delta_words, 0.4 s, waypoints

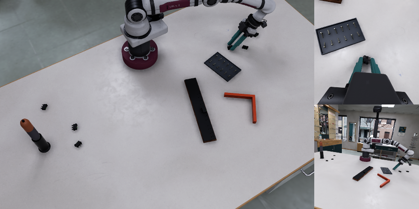R 347 1168 1019, -48 87 -14, -28 0 96, 23. Camera 1184, -1 86 51, 100 1 0

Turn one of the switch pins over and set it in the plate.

R left 5 up 13 near 8 tipaway 2 tipleft 1 close 1
